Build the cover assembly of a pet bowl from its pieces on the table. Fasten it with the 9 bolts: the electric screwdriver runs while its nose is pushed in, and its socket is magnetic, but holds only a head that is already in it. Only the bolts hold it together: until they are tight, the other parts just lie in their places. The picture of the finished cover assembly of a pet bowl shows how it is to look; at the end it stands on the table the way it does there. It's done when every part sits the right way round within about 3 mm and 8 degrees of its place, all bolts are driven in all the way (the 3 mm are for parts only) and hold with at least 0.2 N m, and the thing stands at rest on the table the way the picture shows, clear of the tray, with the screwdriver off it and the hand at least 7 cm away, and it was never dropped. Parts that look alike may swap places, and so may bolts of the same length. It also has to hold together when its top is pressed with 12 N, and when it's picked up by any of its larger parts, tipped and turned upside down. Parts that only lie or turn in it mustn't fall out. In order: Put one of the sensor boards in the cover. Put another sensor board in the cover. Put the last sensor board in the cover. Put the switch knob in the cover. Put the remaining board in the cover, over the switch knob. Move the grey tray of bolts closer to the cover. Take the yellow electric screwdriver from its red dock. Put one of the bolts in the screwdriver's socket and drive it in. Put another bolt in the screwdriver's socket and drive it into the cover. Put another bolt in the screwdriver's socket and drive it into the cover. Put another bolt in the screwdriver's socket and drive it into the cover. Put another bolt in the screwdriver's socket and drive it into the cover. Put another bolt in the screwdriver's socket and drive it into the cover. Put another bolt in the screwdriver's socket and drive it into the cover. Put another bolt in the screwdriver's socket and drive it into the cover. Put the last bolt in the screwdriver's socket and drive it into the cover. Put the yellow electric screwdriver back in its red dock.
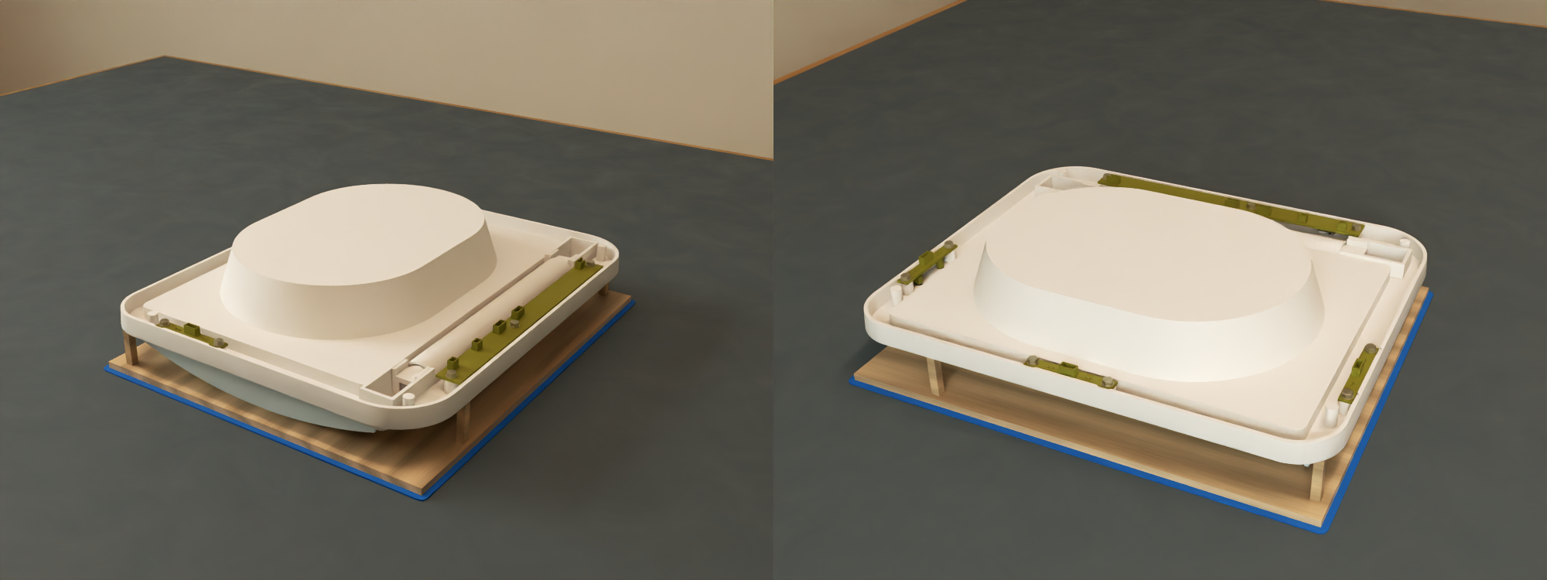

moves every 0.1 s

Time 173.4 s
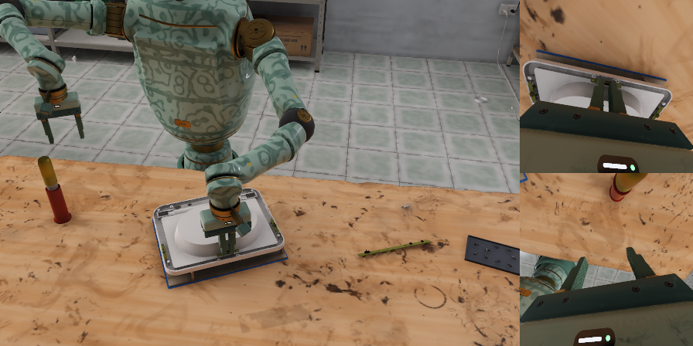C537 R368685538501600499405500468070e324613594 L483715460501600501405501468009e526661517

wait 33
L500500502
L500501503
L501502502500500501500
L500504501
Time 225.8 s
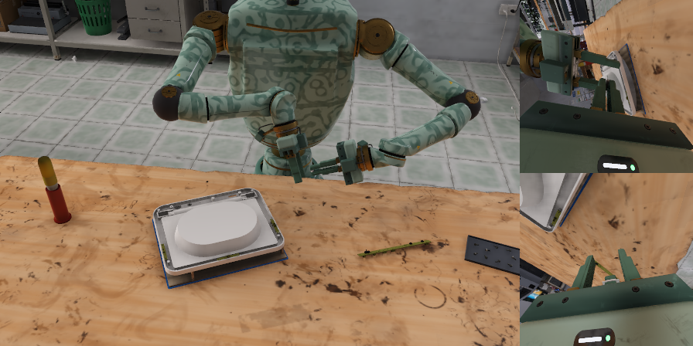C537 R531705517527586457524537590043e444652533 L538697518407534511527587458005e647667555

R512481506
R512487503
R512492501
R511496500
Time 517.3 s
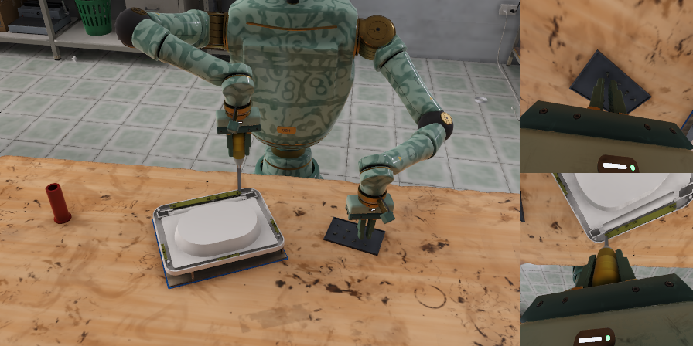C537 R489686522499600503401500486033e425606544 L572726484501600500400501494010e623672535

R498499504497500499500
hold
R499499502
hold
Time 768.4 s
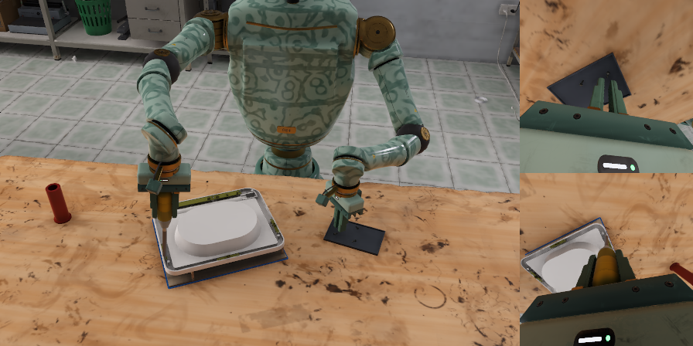C537 R449685459488599496402488486033e441627532 L557726492500600499455501589010e610685540

R503499502499500503500
R502498501
hold
hold
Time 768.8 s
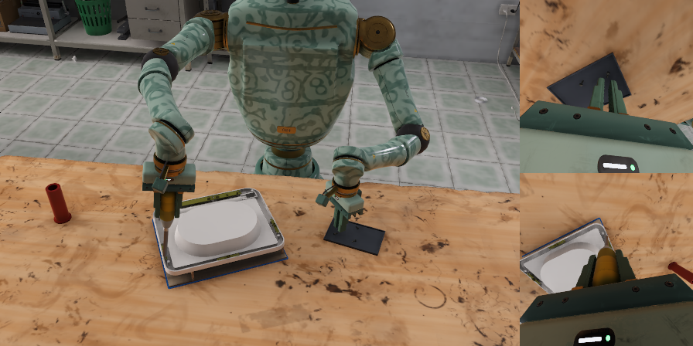C537 R450685459486599495402485486033e440627532 L557726492500600499455501589010e610685540

R500499501500500501500
hold
hold
hold
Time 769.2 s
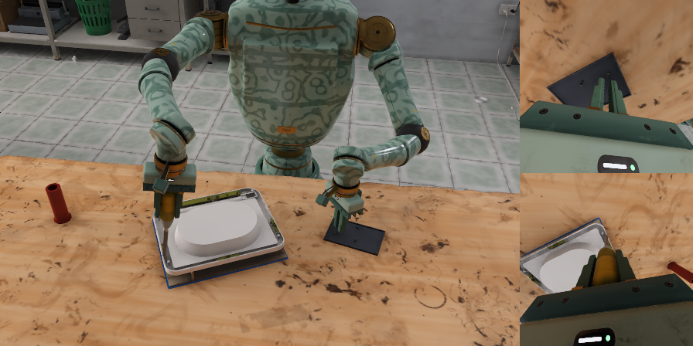C537 R450685459485599495402484486033e441627532 L557726492500600499455501589010e610685540

hold
hold
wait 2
R501499501
R501500501
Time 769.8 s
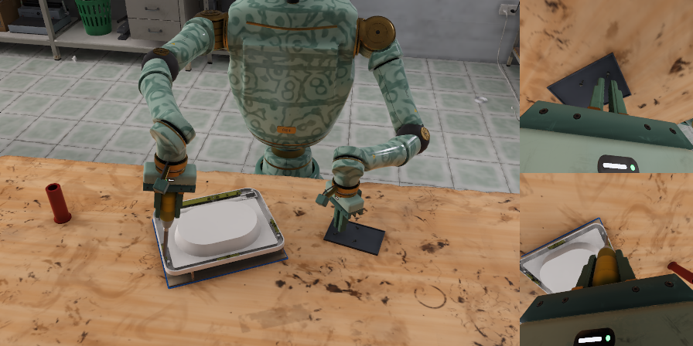C537 R450685459485599495402484486033e441627532 L557726492500600499455501589010e610685540

hold
R500500501
R500500501
R500500501
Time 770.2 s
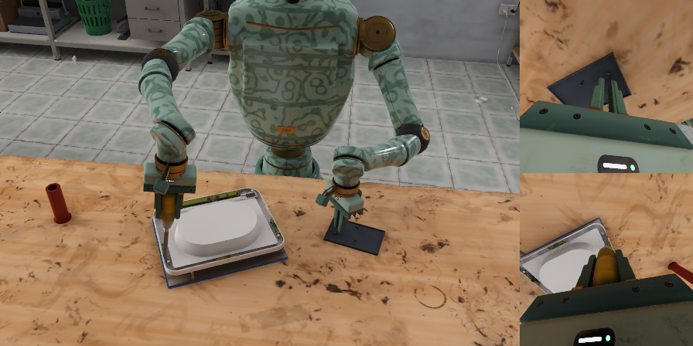C537 R450686459485599495402484486033e441627532 L557726492500600499455501589010e610685540

hold
R500499501
hold
hold
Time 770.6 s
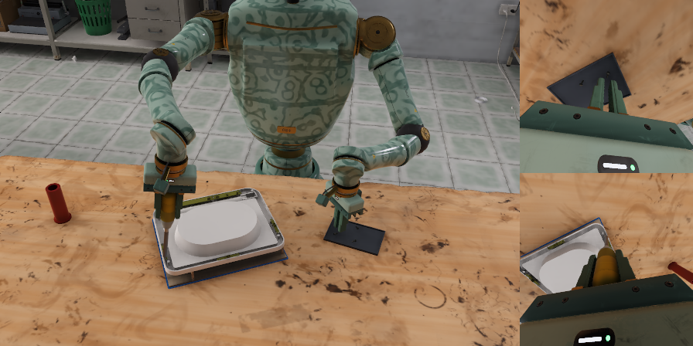C537 R450686459485599495402484486033e440627532 L557726492500600499455501589010e610685540

hold
hold
hold
hold
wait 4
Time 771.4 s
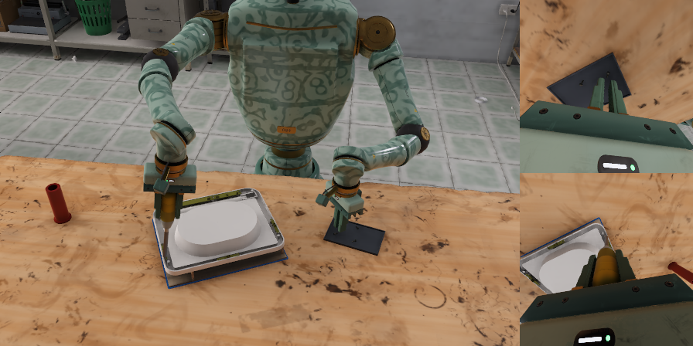C537 R450686459485599495402484486033e440627532 L557726492500600499455501589010e610685540

R501499501
hold
hold
R501499501
R502499501
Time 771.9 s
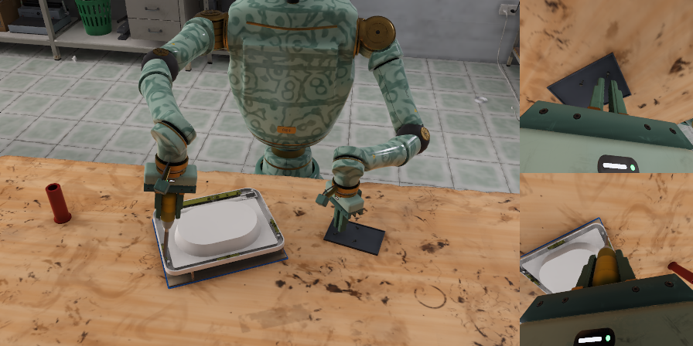C537 R450686459484599495402484486033e440627532 L557726492500600499455501589010e610685540

hold
R501499501
R501499501
R501498501
hold
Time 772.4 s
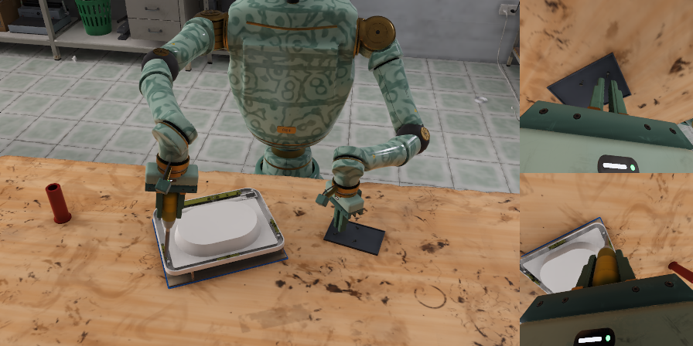C537 R451686459485599495402484486033e441627532 L557726492500600499455501589010e610685540

R501498501
R501499501
R501499501
R500499501500500499500
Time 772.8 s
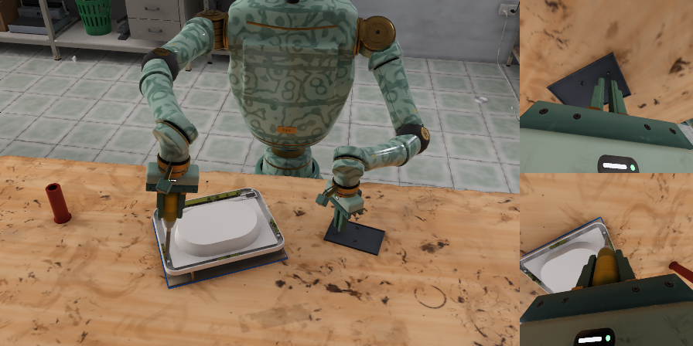C537 R451686459485599495402484486033e441627532 L557726492500600499455501589010e610685540

R498498500500500498500
R495498499501500497500
R494498499501500496500
R494498498501500496500
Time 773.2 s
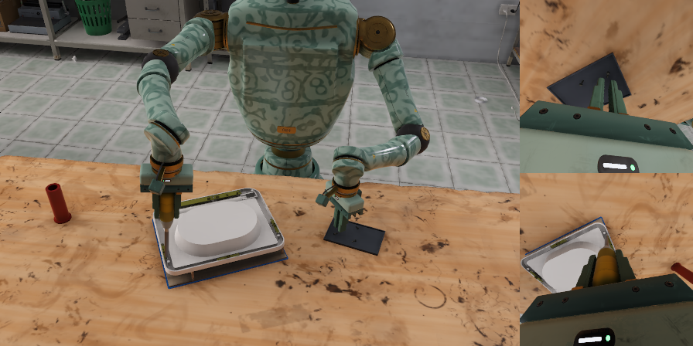C537 R449686459490599496401490486033e441628532 L557726492500600499455501589010e610685540

R493498498502500495500
R494498498502500495500
R495499498501500496500
R495499499501500497500
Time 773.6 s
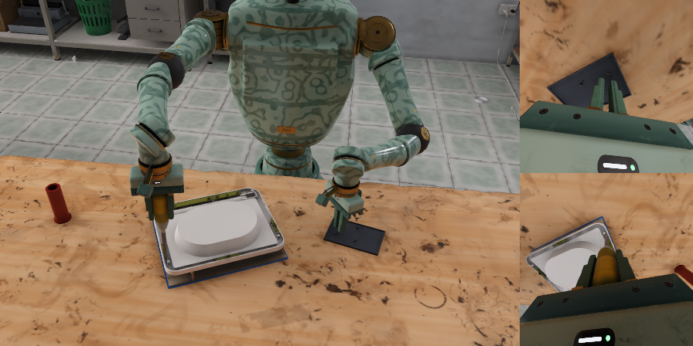C537 R447686458497600499401497486033e444629531 L557726492500600499455501589010e610685540

R496499500501500497500
R498500500
hold
hold
hold
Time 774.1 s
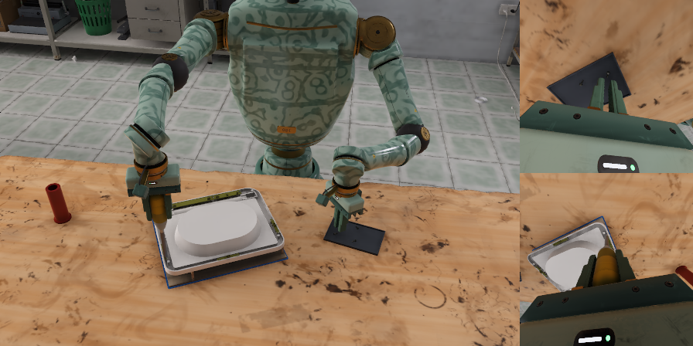C537 R446685458500600500401500486033e447630530 L557726492500600499455501589010e610685540

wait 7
R499500501
R499500503
R499499504
R500498503
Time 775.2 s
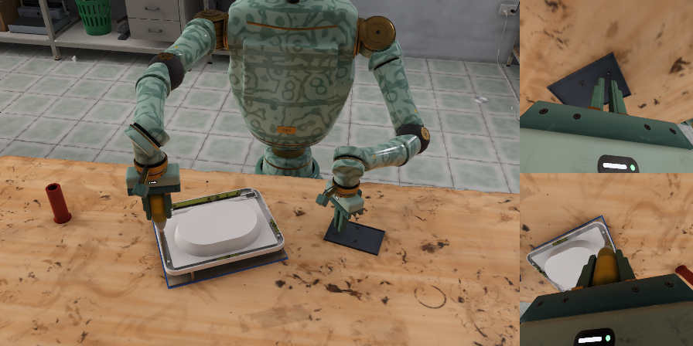C537 R445686458499600500401499486033e444630531 L557726492500600499455501589010e610685540

R502497502499500502500
R505496503499500505500
R507496504498500507500
R508497504498500507500
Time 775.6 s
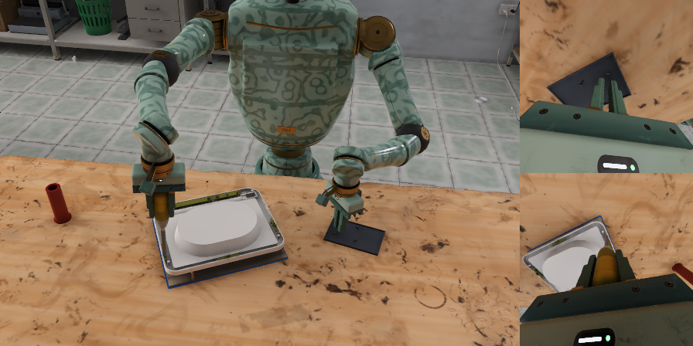C537 R447685459492600498401492486033e440628532 L557726492500600499455501589010e610685540

R508498504498500506500
R506499504498500504500
R503499502499500502500
R501499501
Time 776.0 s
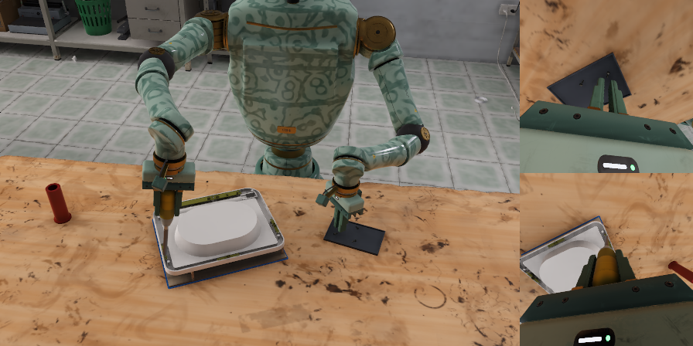C537 R450685460486599495402485486033e438627533 L557726492500600499455501589010e610685540

R501499501500500501500
hold
hold
R500498501
hold
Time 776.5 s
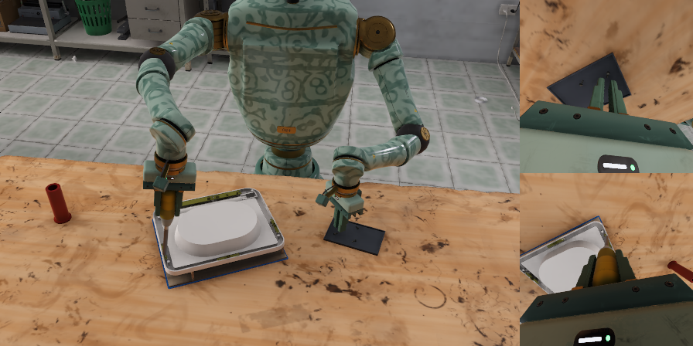C537 R450685460485599495402484486033e438627533 L557726492500600499455501589010e610685540

hold
hold
hold
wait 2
R500499500
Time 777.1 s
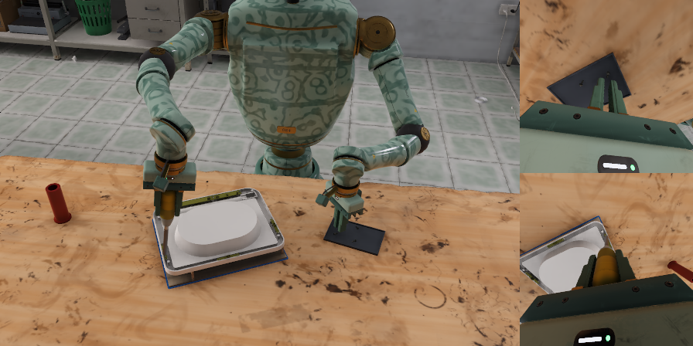C537 R450685460485599495402484486033e438627533 L557726492500600499455501589010e610685540

R500500500
hold
R501500501
R500500501
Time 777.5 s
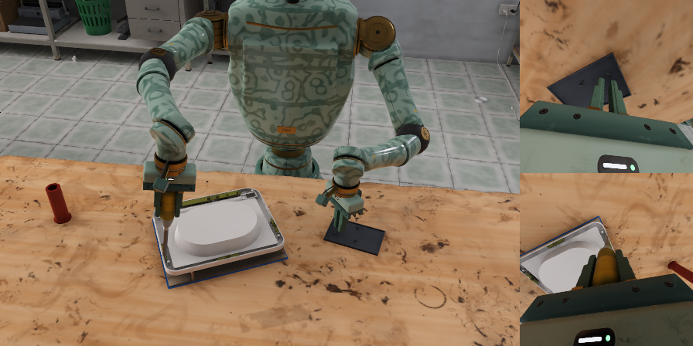C537 R450686460485599495402484486033e439627532 L557726492500600499455501589010e610685540

R500501501
hold
R500498501
hold
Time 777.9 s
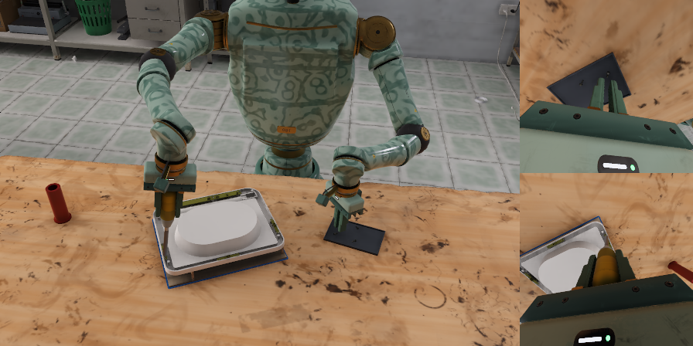C537 R450686460485599495402484486033e439628532 L557726492500600499455501589010e610685540

hold
hold
hold
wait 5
R501499501
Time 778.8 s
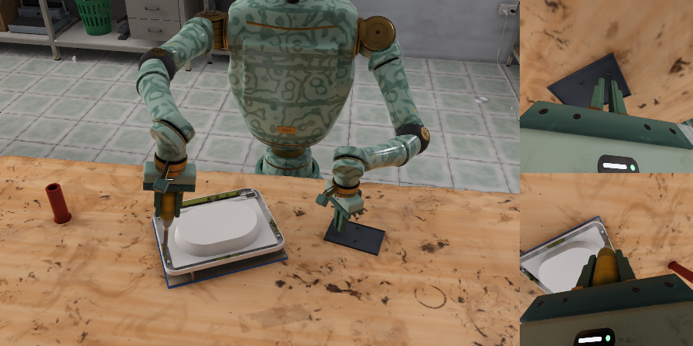C537 R450686460485599495402484486033e439628532 L557726492500600499455501589010e610685540

hold
R501499501
R501499501
R502499501
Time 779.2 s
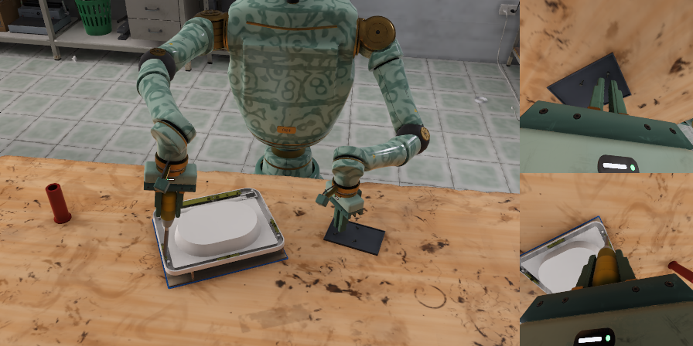C537 R450686460485599495402484486033e439628532 L557726492500600499455501589010e610685540

hold
R501499501
hold
R501499501
hold
